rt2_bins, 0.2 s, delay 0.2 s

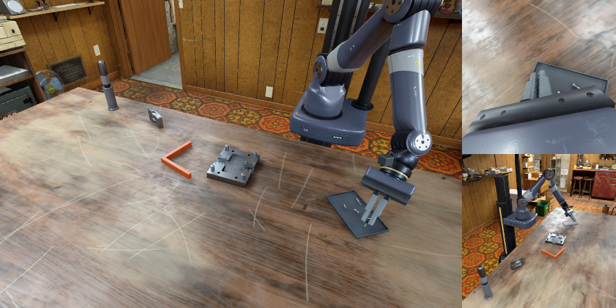R 570 200 792, 69 -22 -69, -31 -95 -1, 6. Base. Camera 1113 52 1318, -74 -32 -60, -41 91 2

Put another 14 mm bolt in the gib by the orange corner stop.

0 121 97 139 142 140 110 255 128 128 128
